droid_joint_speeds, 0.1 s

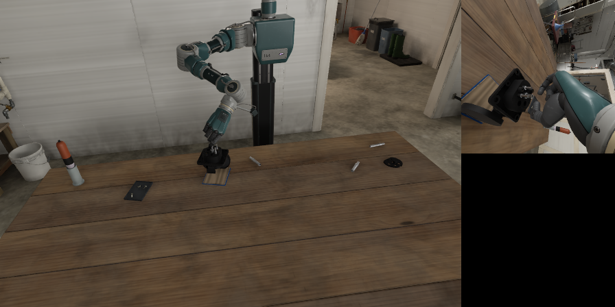R joints 86 51 -101 88 38 -80 52, 627 -361 181, -14 -54 -83, 97 -25 0, 8, tips 17 31 107, 18 62 108, 6 44 64, -10 42 57, -22 41 52. Torso joints 713. Base. Camera 1581 -350 761, -83 6 -56, 11 99 -6

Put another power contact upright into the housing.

[0.09, 0.01, 0.22, 0.27, 0.25, -0.46, 0.33, 0.88, 0.000, 0.000, 0.000, 0.000, 0.000, 0.000, 0.000, 0.000, 0.012, 0.001, 0.008, 0.013, 0.004, -0.004, 0.019, 0.000, 0.000, 0.000, 0.00]
